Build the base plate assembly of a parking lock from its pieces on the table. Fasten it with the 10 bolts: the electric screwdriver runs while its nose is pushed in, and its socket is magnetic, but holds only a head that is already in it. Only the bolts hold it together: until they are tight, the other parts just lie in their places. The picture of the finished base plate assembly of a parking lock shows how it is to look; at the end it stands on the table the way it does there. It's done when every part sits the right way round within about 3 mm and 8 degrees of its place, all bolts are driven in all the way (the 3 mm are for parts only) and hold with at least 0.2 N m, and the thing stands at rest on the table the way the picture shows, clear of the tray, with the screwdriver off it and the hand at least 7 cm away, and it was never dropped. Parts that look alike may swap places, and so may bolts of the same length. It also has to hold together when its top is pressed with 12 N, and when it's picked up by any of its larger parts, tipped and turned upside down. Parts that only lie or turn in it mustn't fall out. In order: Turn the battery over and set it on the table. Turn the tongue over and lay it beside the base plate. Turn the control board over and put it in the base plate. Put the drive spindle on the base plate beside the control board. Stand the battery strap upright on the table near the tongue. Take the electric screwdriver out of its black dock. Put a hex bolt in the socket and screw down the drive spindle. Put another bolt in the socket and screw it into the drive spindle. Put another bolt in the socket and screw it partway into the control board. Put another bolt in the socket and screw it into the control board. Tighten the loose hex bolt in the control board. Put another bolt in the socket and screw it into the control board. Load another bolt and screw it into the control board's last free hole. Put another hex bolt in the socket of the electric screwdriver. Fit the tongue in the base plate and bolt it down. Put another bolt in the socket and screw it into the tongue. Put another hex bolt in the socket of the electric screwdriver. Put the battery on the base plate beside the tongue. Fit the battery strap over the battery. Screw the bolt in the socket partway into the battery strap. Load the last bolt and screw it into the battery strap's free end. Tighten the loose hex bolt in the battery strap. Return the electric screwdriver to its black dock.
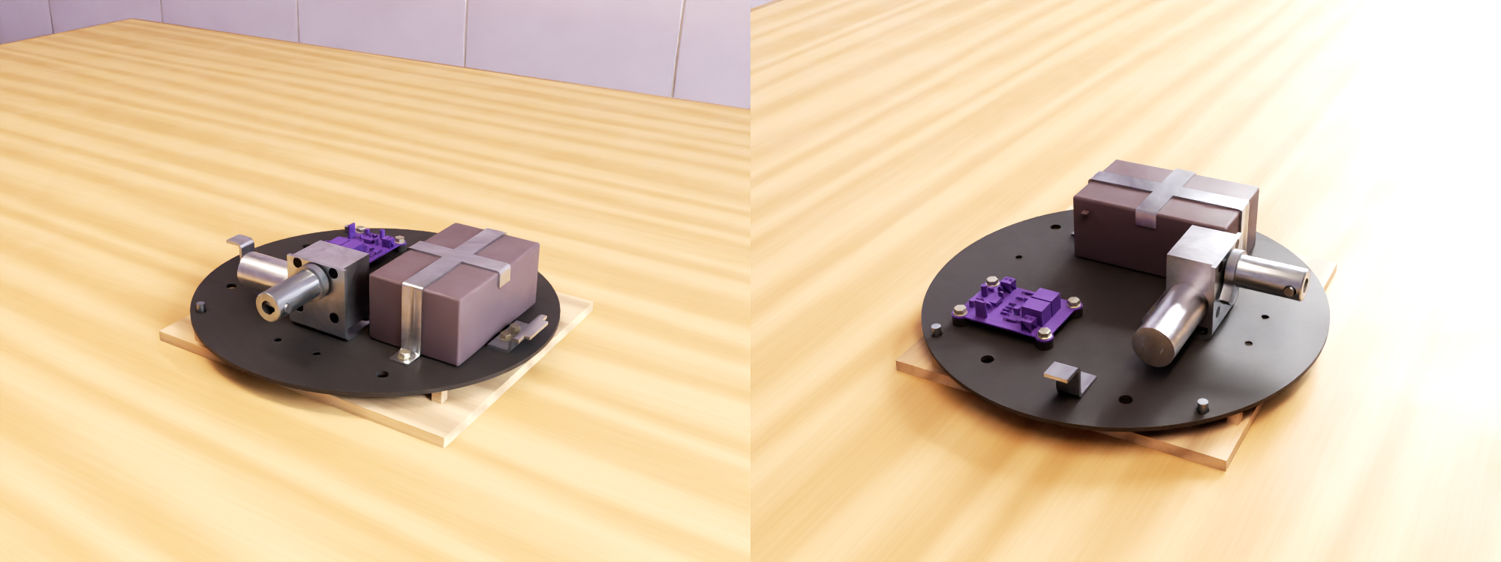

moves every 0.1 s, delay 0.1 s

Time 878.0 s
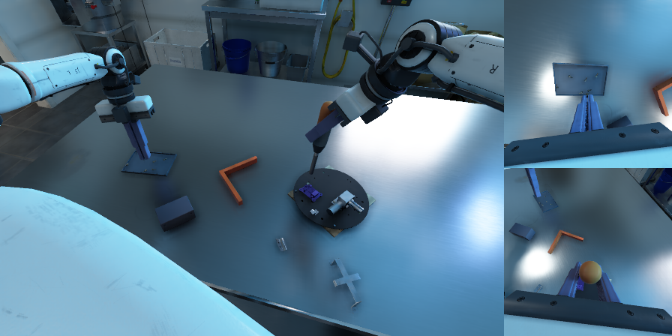C547 R537588361466586537574500568034e580523264 L422625375512597479599488501003e395542317 E533548

R503492484503496507500 L543499475502524484500
R505497478505495509500 L544500475503525483500
R503501473506494511500 L544499476504525483500
R501503470506493512500 L544497477504524482500
R502504469507494512500 L544498478505524482500
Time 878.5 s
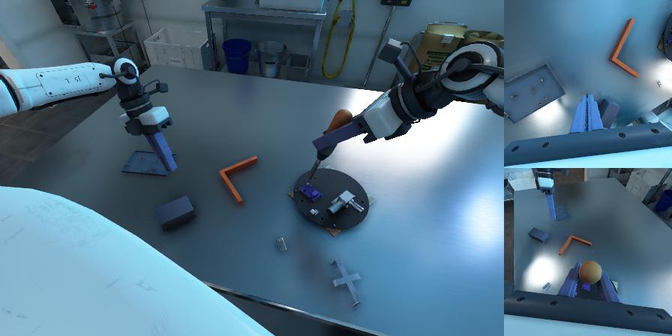C547 R538587350450576540567505574034e596525254 L445624362528593476584464459003e391542314 E533548

R503503469507494512500 L544499478507524482500
R503502469507493512500 L544499477508523482500
R503503470507493512500 L542498476509522482500
R504503471507494513500 L542498476510522482500
R505503471508494513500 L543499476511521482500
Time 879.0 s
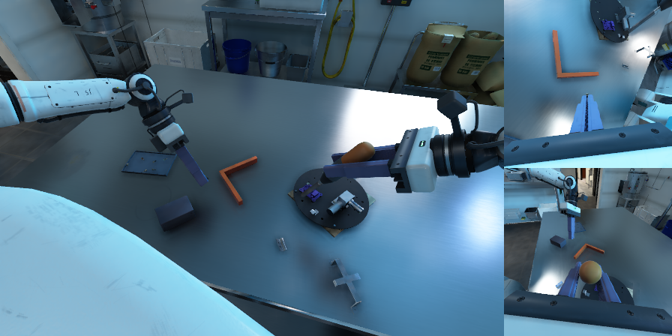C547 R539589333429556543556509582034e613540236 L470623349546584472541452422003e391543313 E533548

R504503469508494512500 L543499475512521481500
R503503467508494512500 L542497474513520481500e503502502
R502504471507495511500 L542496474514519482500
R501505476506496509500 L543497475515519482500
R498506485504497507500 L542498478515518482500
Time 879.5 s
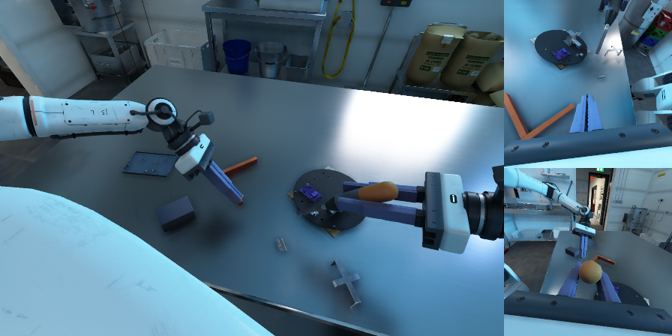C547 R542592316414531542546507589034e618561215 L496622333564571470487472405003e393548315 E533547

R495506494502498504500 L539499481515516482500
R493508500 L533504484513513485500
R491508502 L526510487510509490500e512513507
R493507503 L519514491506505494500
R496504502 L514514494503502497500
